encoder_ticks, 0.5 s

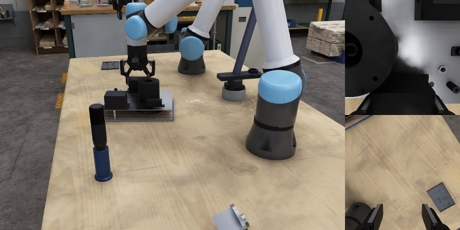R joints -18 -25 116 91 90 -69, 399 -391 303, -1 -1 -100, 78 -63 0, 60. L joints 40 19 107 126 90 116, 402 -36 94, 2 0 -100, 97 -24 2, 70. Camera 562 1199 510, -22 -88 -41, -97 24 0
1839,1767,3364,3084,3074,1259,60,2499,2262,3270,3484,3077,3368,70

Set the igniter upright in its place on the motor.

1840,1767,3364,3084,3074,1259,60,2497,2271,3275,3494,3074,3366,60
